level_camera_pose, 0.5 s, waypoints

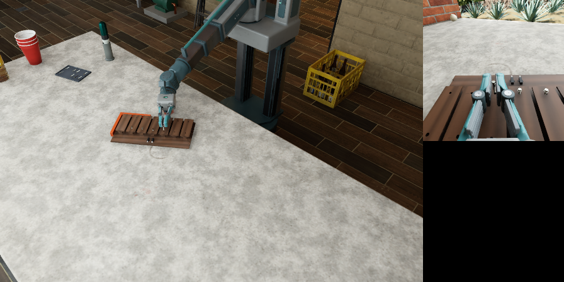R -191 878 1054, -3 18 -98, -100 5 4, 6. Base. Camera 936, 0 68 73, 100 0 0
R452720514497518402400505504006 B500500500

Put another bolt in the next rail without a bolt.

R452721513496517402400504504000
